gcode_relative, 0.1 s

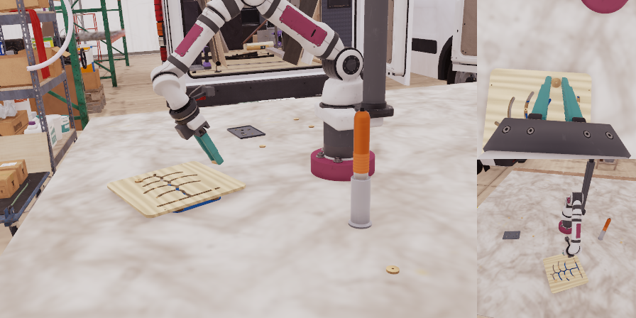R 344 13 79, -43 -21 -88, -41 91 -2, 21. Camera 439 1155 443, -13 -94 -31, -99 15 -6

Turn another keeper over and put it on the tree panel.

G91 G1 X3.9 Y15.0 Z-2.6 A-1.6 B2.5 C-0.3 S15.9
